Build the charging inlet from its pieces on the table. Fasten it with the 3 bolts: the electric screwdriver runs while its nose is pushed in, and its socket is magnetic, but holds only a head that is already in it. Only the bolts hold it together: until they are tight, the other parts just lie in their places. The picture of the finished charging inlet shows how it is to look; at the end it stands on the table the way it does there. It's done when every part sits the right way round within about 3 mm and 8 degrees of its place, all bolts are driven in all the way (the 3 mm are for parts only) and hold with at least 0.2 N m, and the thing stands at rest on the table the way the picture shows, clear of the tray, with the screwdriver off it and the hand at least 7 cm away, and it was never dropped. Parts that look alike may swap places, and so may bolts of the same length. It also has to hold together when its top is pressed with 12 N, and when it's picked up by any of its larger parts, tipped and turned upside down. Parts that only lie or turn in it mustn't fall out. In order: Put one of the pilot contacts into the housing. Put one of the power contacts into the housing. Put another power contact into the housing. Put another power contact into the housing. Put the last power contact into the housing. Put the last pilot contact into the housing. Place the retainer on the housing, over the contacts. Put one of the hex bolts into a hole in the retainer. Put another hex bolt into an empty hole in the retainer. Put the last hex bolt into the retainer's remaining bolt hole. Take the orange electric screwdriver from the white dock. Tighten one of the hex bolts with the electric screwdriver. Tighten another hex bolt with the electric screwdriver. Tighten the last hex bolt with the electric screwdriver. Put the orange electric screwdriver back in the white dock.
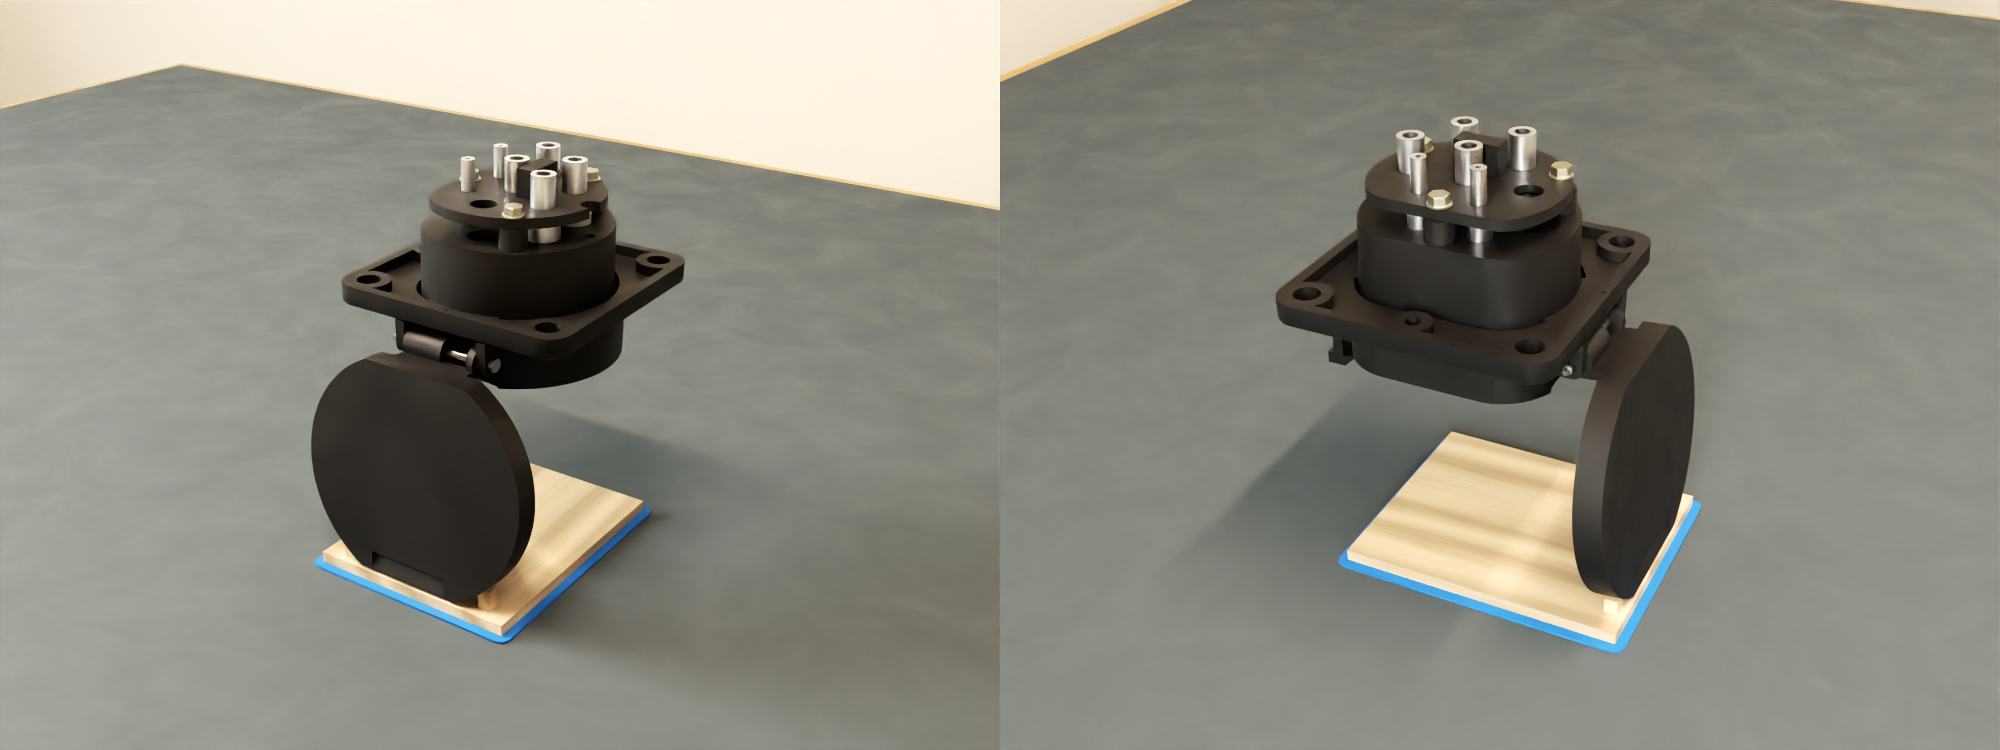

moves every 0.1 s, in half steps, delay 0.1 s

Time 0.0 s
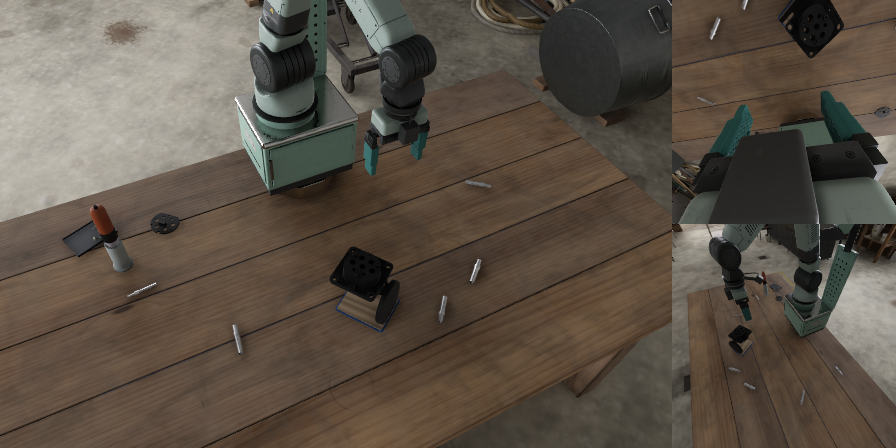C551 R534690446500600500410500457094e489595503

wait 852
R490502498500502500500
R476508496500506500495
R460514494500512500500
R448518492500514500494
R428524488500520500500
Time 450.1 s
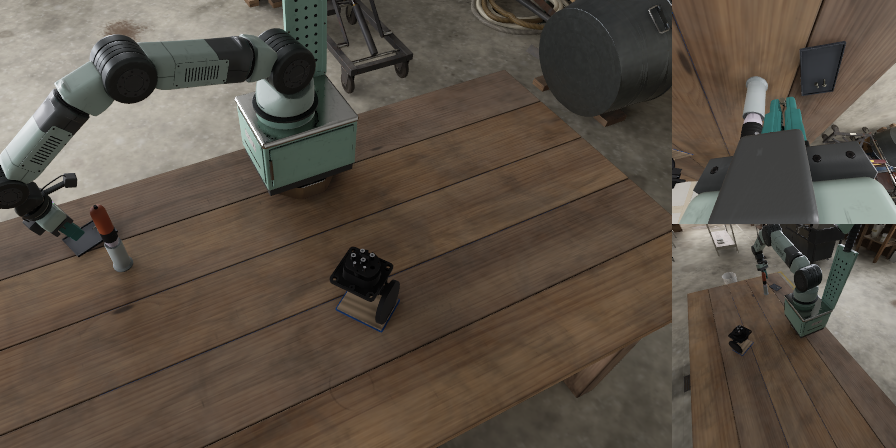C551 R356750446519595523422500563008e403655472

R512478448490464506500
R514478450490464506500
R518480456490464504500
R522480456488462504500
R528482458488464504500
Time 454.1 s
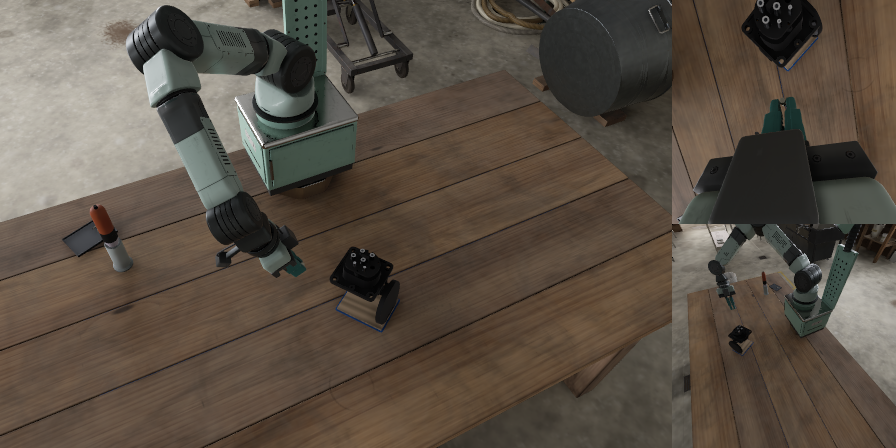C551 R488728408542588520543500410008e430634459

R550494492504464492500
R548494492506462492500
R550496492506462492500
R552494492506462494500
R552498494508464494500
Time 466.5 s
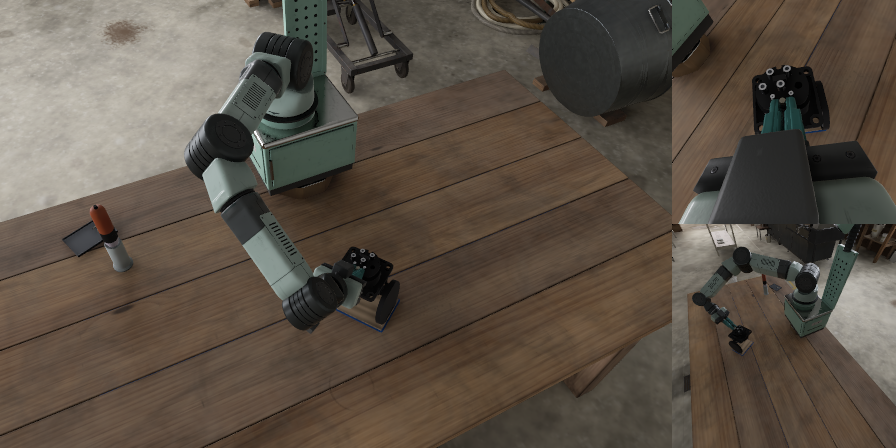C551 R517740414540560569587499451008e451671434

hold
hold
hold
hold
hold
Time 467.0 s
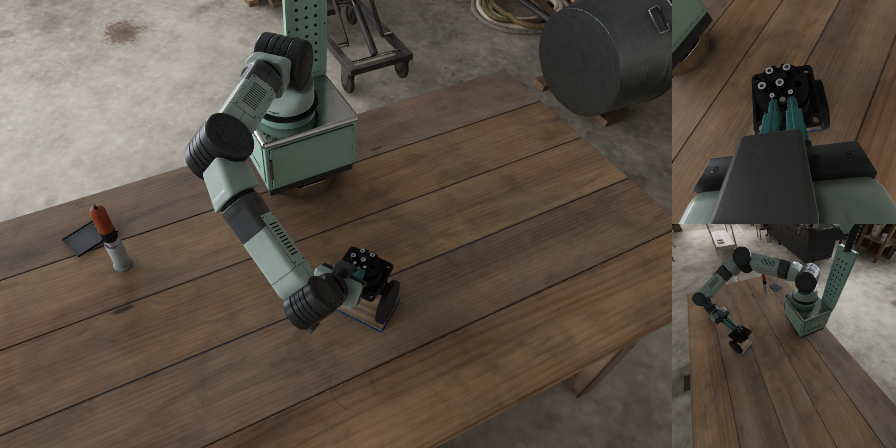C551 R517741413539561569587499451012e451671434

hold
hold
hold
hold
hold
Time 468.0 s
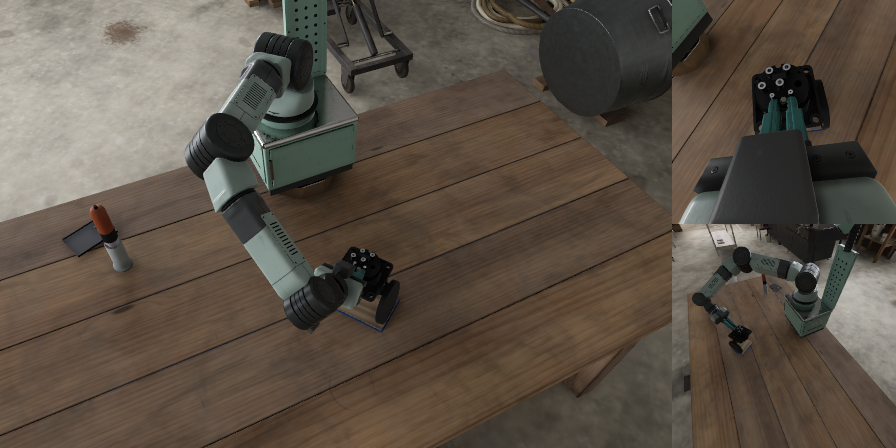C551 R517741413539561569587499451012e451671434

hold
hold
hold
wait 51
R500496500
R500486498
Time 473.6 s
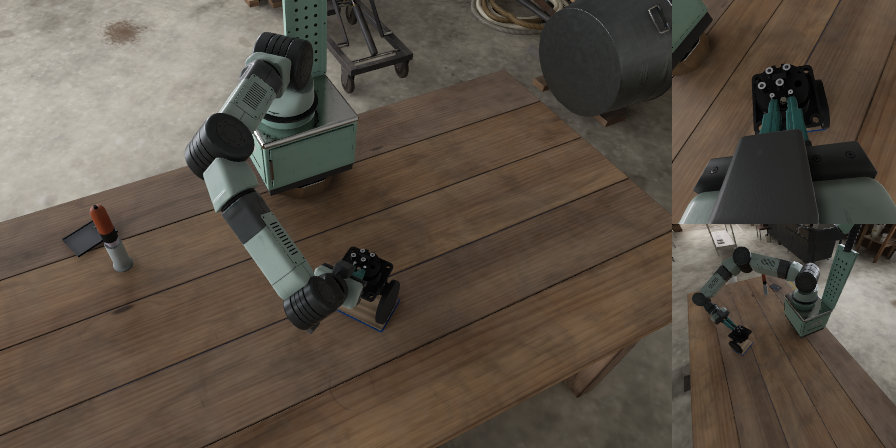C551 R517741413539561569587499451012e451671434

R496468492498500500500
R494448486492500504500
R474442490488506508504
R442450502486516508500e436430538
R414474514488524508500
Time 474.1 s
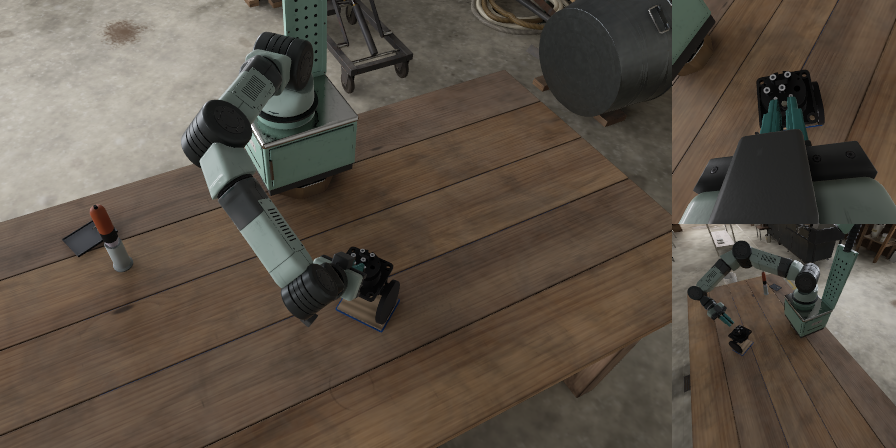C551 R515731412538566565587499450011e449663436

R400494526490528506500
R394506532494530506500
R394506530496530504500
R392504530496532504500
R400502532496534504500
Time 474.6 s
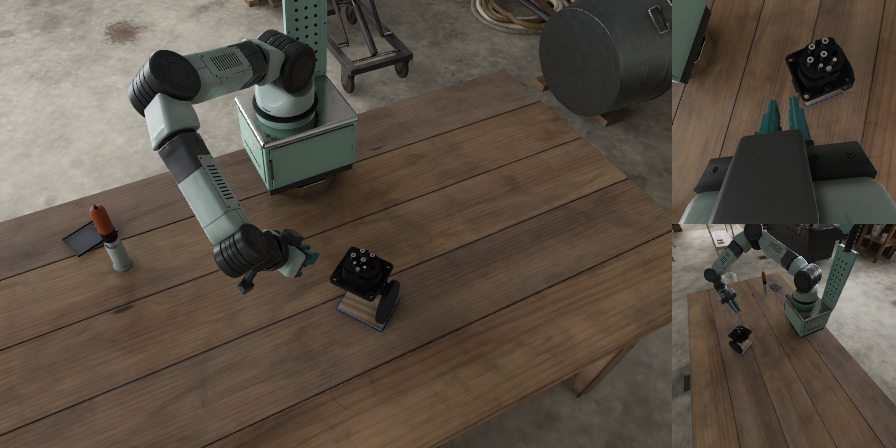C551 R489729418549573549571499430015e425649453

R404498538496536506500
R410494540498538506500
R420490540498538506500e454460592
R426488540498540506500
R436484540498538506500
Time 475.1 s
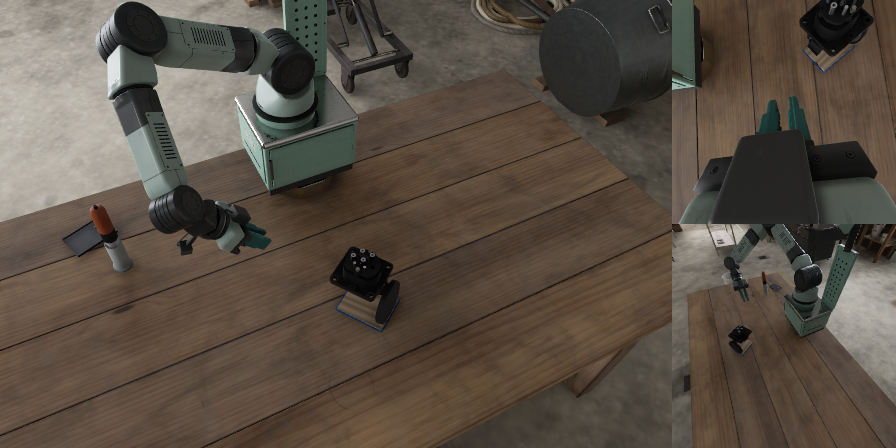C551 R466728427558576528545499411015e410638475

R444482542498538506500
R448478544500538506505
R450476544500538506500
R456476540500538506500
R460476542500538504497
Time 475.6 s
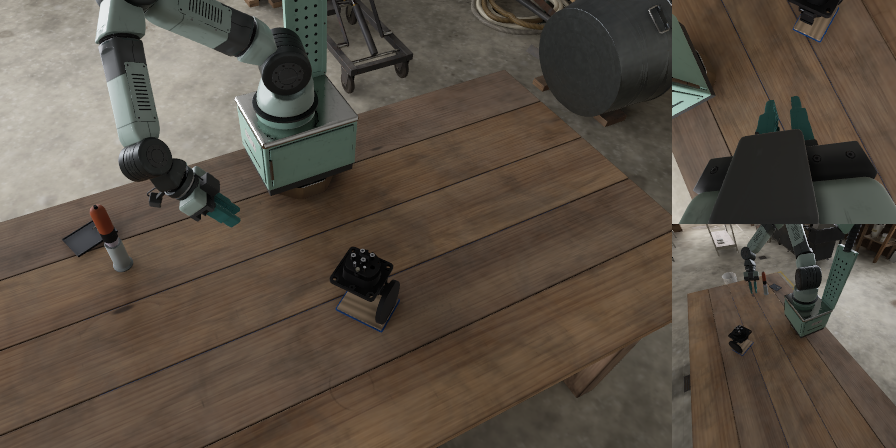C551 R451723438560580506511499401020e407626499

R462474542500538504500
R460472540502538506500
R460474538502538506500
R460478538502538506500
R458482538502538506500
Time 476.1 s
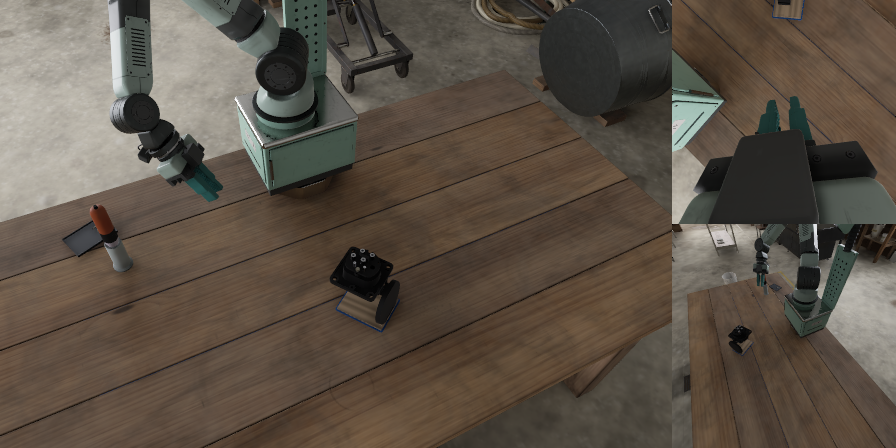C551 R440716449554583486476499403017e415614518

R452486536502538506500
R450490532504538506505
R450496530506538508500
R446500526506538508500
R444504524506538508496
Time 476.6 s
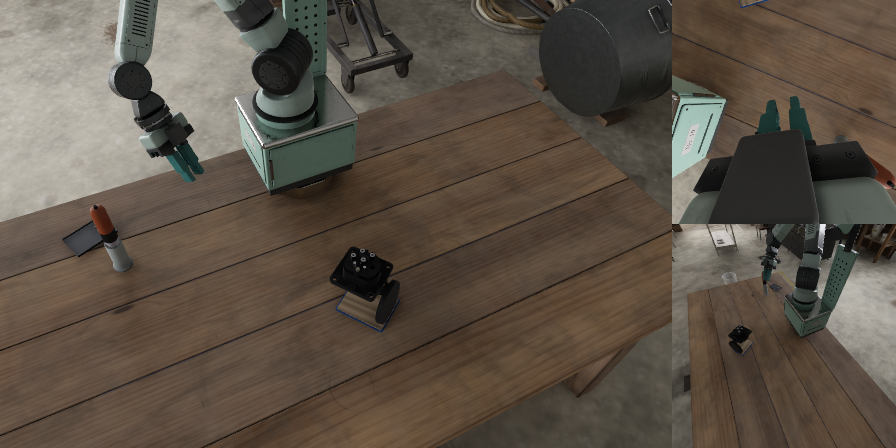C551 R428713458542586472444499417023e426606529

R440508522508538508500
R436512520510538508500
R432518518510538508500
R432522516510536508500
R430526514512536508500
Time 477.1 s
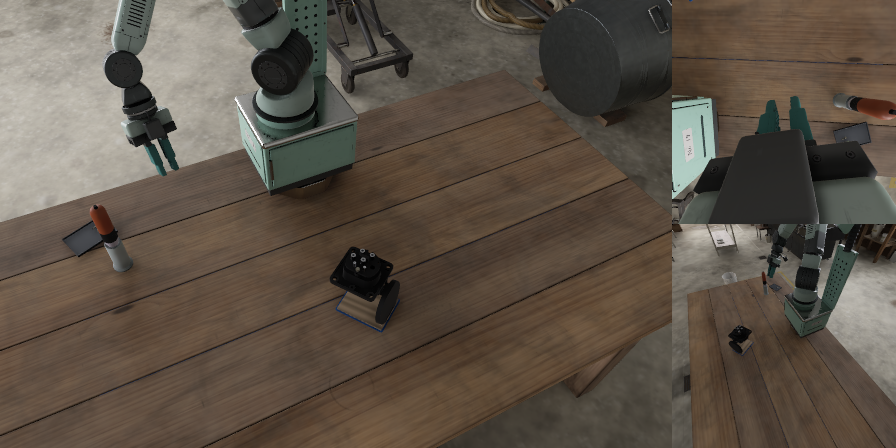C551 R412716464525591467419500441019e430604529

R426530510514536508500
R424534506514536508503
R422536504514536506500
R418538504516536504500
R416540504518536504500
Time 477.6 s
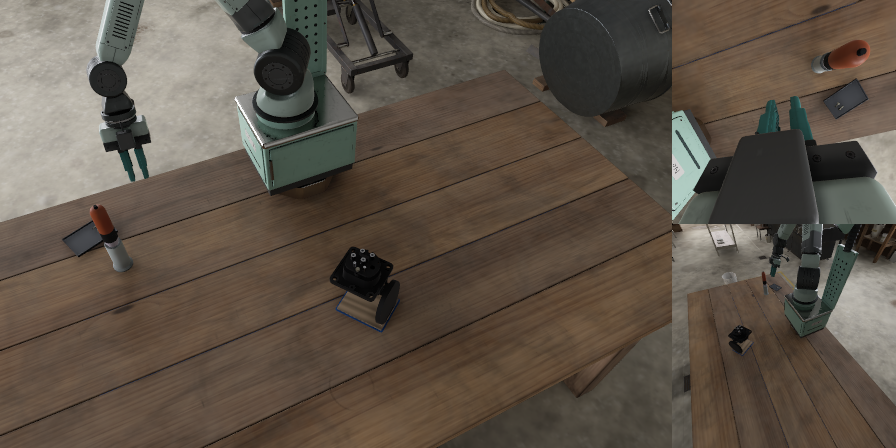C551 R393724466509596472405500470021e424607522

R420542502518536504500
R422544500516536504500
R420546500516536502500
R418546502518536500500
R420554504518534498504
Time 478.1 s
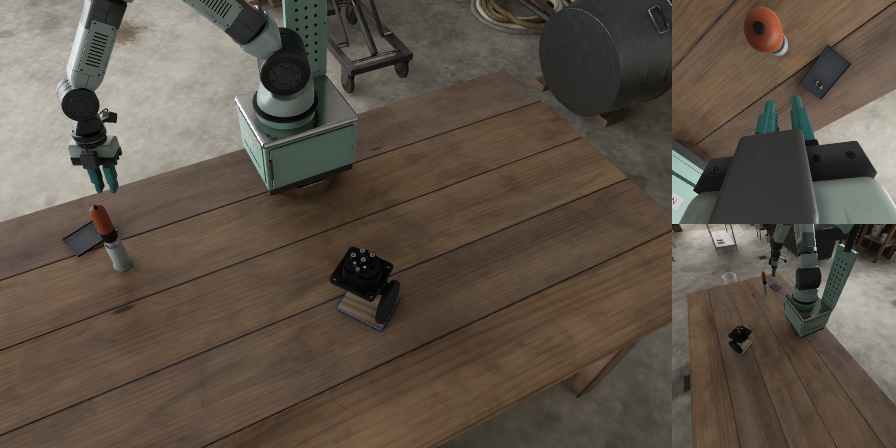C551 R371735467500599485400500502022e414616508

R426566502516532498500
R438578502512528498500
R454588502510520500500
R474588504506512500500
R490586502504506500500
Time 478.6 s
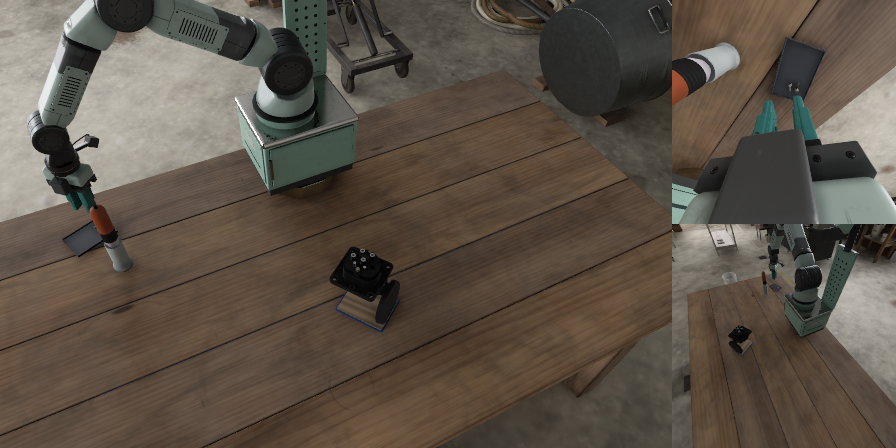C551 R354753467500600499404500528026e402634494

R496568502
R500544500500502500503
R500524500
R500510500
hold
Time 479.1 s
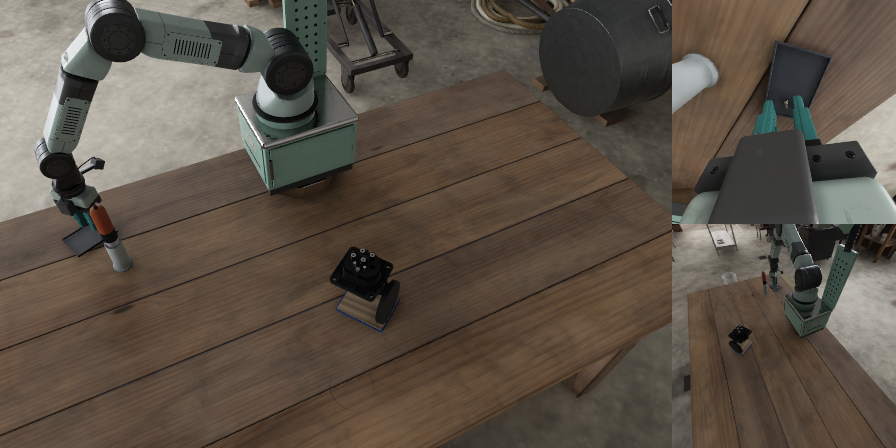C551 R352768468501600501405500532026e397646491

R500500500500498502494
hold
R500500500500500500500
hold
hold
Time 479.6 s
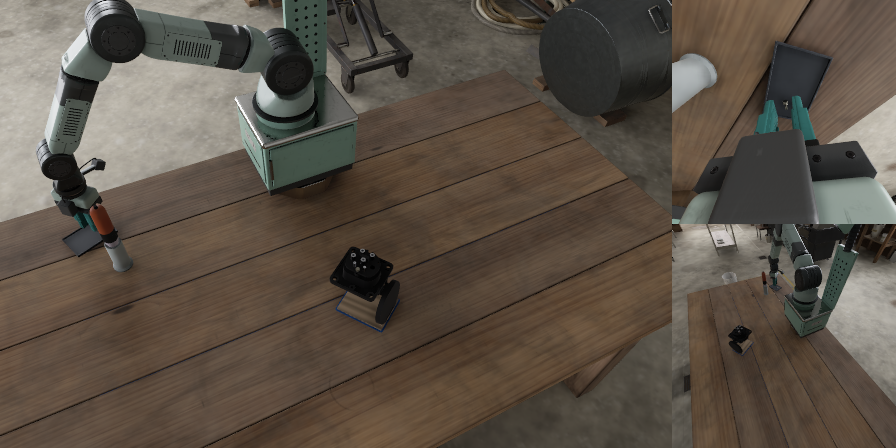C551 R352768468500600501405500531023e397646491

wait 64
R502502500500500500497
R502508500500502500500
R500516500500504500489
R500528502500506500500
R502532504500506500500
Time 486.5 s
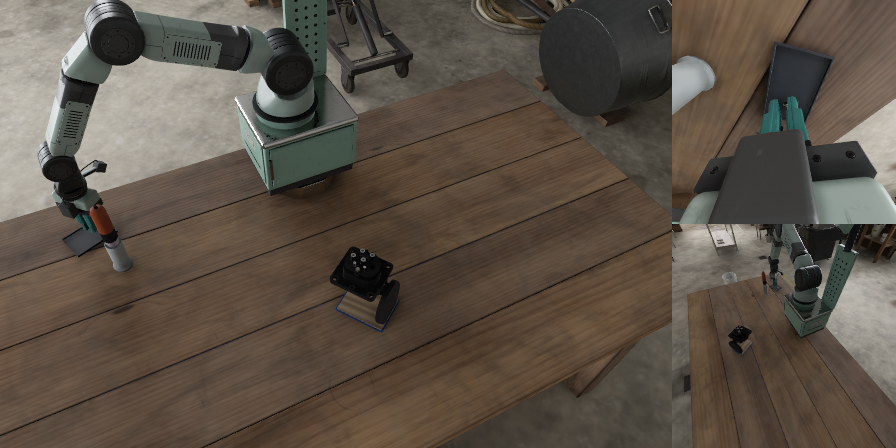C551 R352771468500600501406500533012e396647490

R502526504
R502514502
R500508500
hold
hold
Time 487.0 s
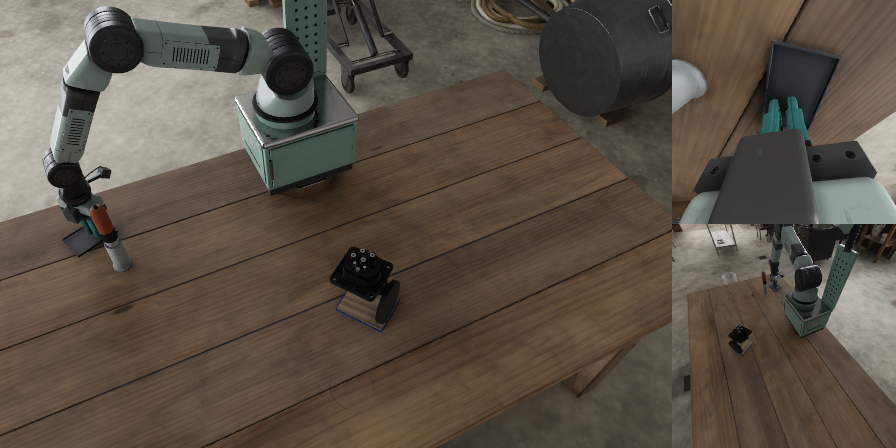C551 R353776468500600501406500535012e395651489

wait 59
R498502500
R498506502
R500510502
R500510502
R500510500
hold
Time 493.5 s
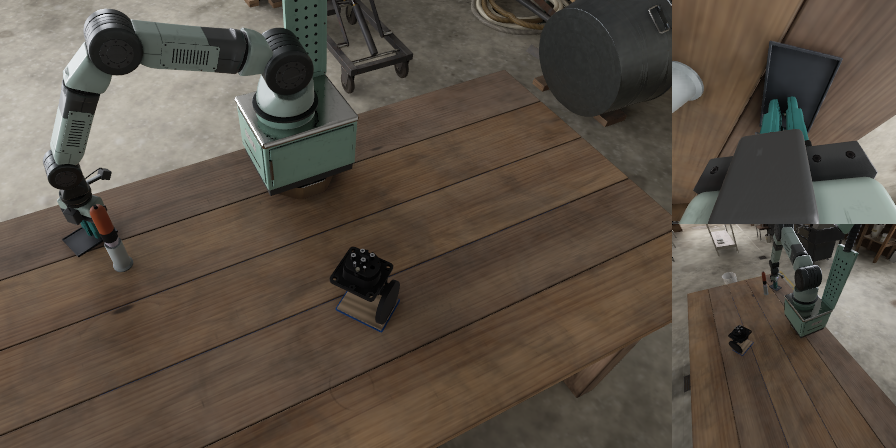C551 R353777469500600501406500535012e395652489

hold
R500500500
hold
hold
hold
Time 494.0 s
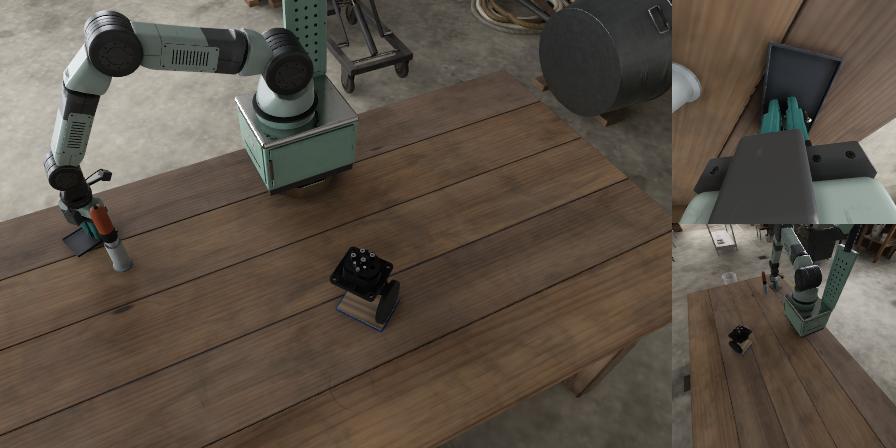C551 R352778469500600501406500535012e394653489

hold
hold
hold
hold
R500502500
hold
R500500500
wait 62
R500500500500500500489
hold
hold
hold
hold
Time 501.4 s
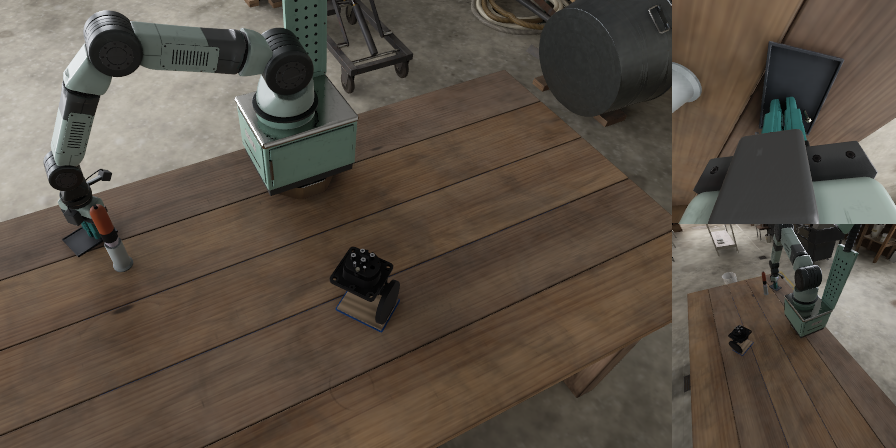C551 R352778469500600501406500535008e394653489

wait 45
R500498500
R500488500
R500474500
R502454498498502500500
R506434496498504500500
R512414496496506500500
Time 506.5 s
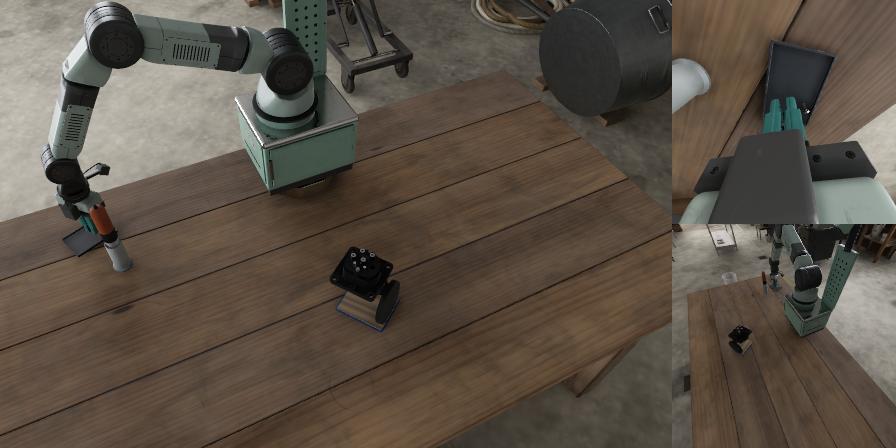C551 R353773469500600500406500535008e396649490

R522404498496510502500
R532400498492518504500
R544406496490524504500
R552406494486528506500
R556410492486530508500
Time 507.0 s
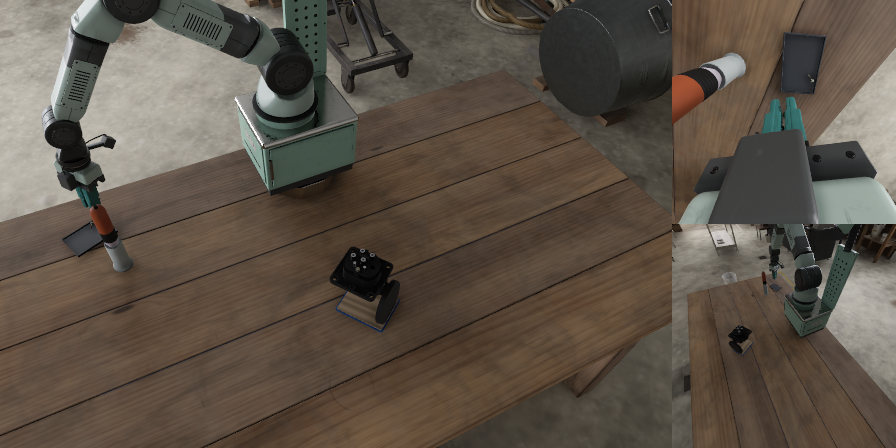C551 R361746467496600493413500549008e407627495

R558412492486530508500
R562418492486530508500
R572424484488530510500
R582432476488530512500
R586448470490528512500
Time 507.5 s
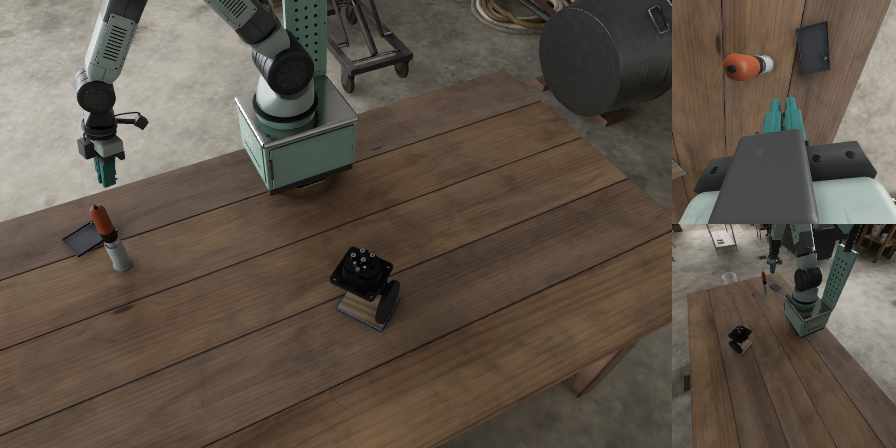C551 R378725464483597484430500571008e430606500

R588462466490526510500
R588474460492522510500
R582484460492518510500e576482488
R576490462494516508500
R570496466496514506500e558494484
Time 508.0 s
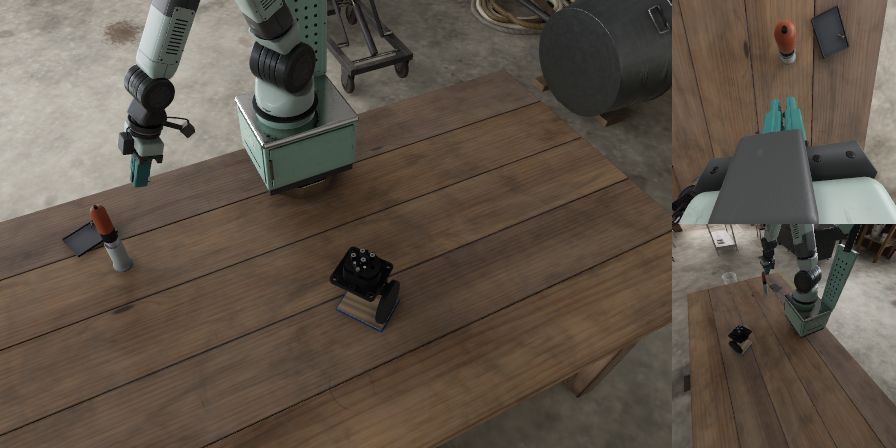C551 R400717455470593481446500584008e454597498

R566498468496512506500
R566500468496512506500e560500478
R566502468496512506500
R570506468496512506500e566506474
R580506462496512508500e572510476
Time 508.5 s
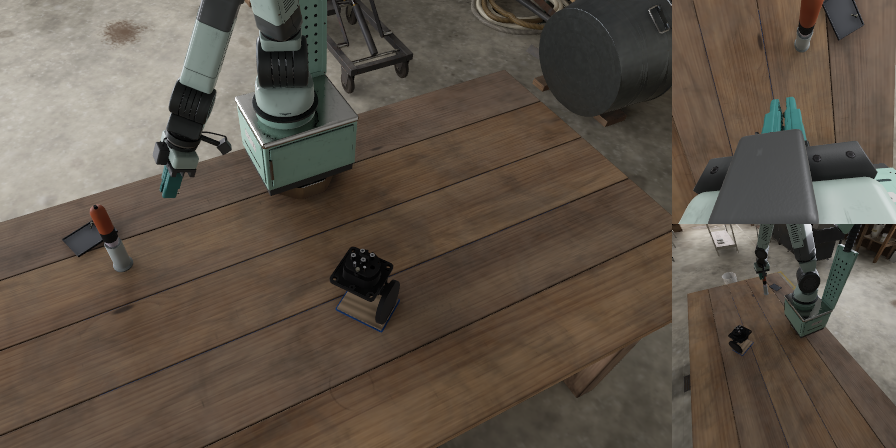C551 R417717447462591482456500590008e470597493

R590508456496512508500
R596510450496514508500
R596512452496514508500
R598514450496514508500
R596516450496514508500
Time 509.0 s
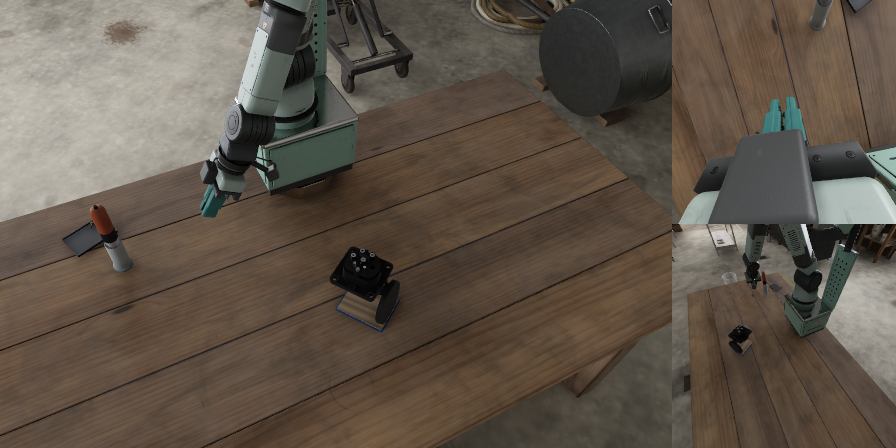C551 R440719435453587483466500594008e492601486

R596514454498514508500
R596510460498514508500
R600510466498514506500e558530492
R604514470498516506500
R606512474498516506500
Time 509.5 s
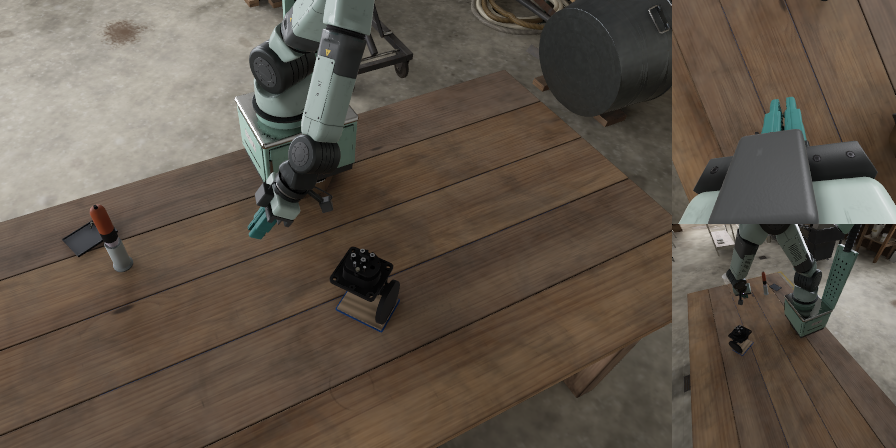C551 R466722424445583488479500598008e511610482

R604508476500516506500
R604504480500516506500
R606502484500516506500e544536494
R608498488500516506500
R608496492500518504500
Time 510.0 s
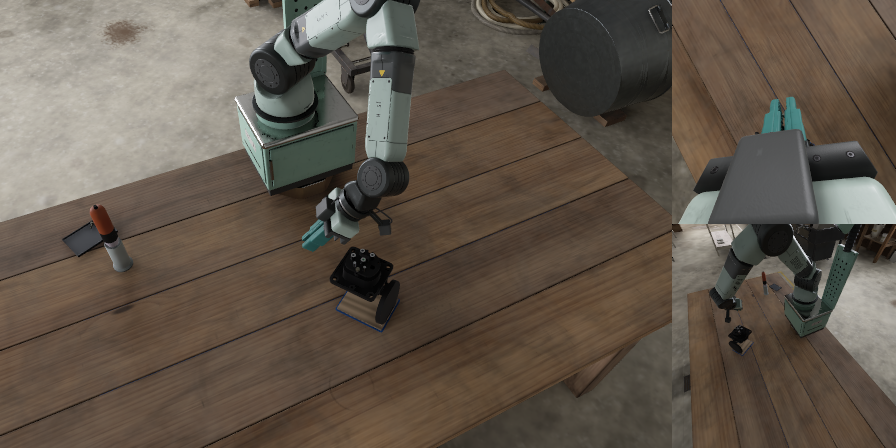C551 R494723419439579496494500600008e525620481

R610496496500518504500
R610498500500518504500
R610500500500518504500
R606502502500518504500
R578516506502516510500
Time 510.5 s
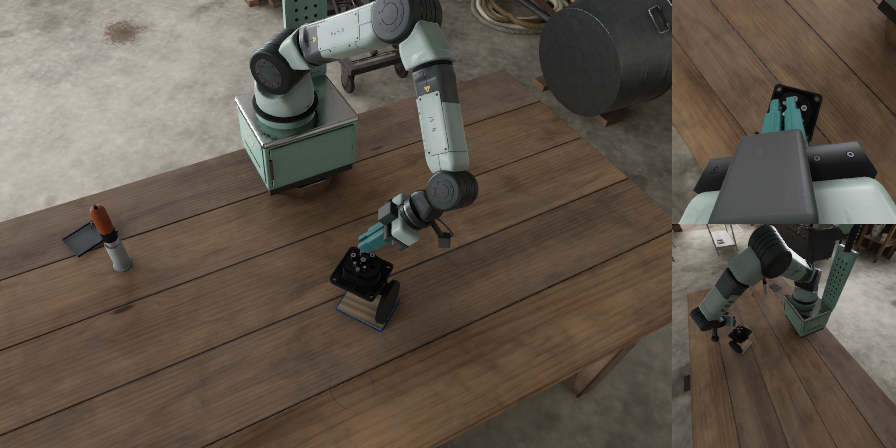C551 R522723418437577506510500599008e536631480

R542532508502512518500
R500544508502508520500
R474544506502502516500
R470536504502500510500
R478526504
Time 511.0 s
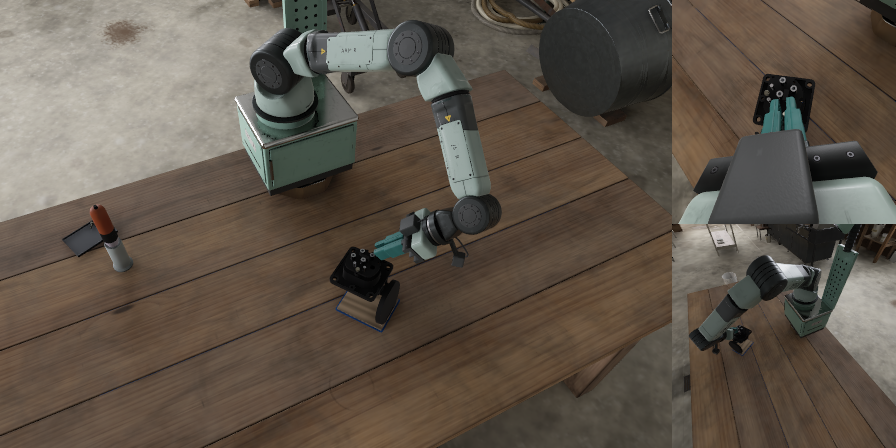C551 R527731420427567513518500598008e544646476

R490512502
R496506500
hold
hold
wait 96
R500500500500500504500
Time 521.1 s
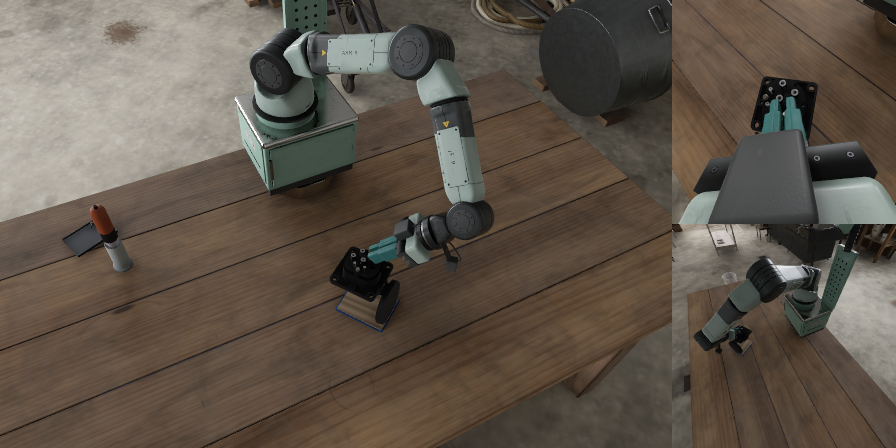C551 R525734421427567513517501598008e545648476

R500500500502500506500
R502498500502500512500
R502498500504500516500
R504498500504500524500
R502496500506500530500
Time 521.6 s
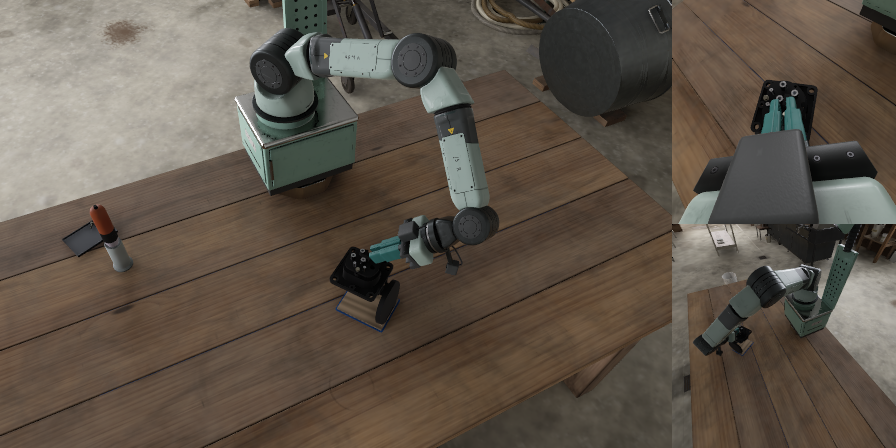C551 R525734421421559514517500598008e547652475

R504496500506500532500
R504496500506500532500
R504496500506500528500
R504496500504500522500
R502498500504500516500
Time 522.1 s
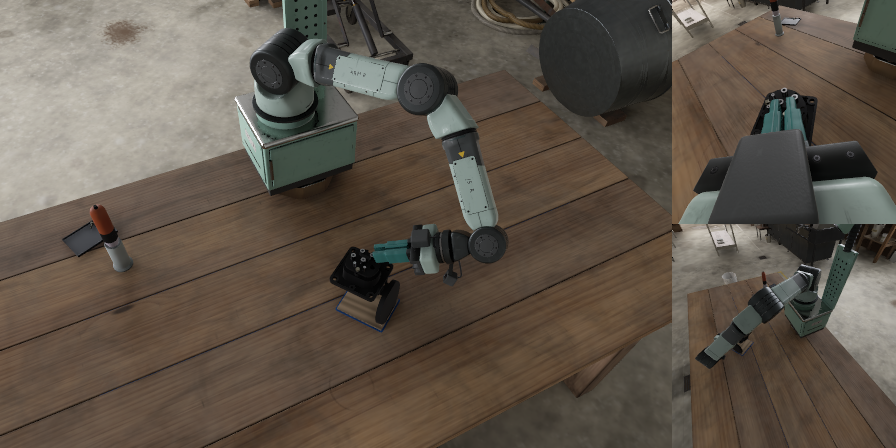C551 R526732420408536516517500598008e550667474

R502500500502500510500
hold
hold
hold
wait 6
R500500500502500502500
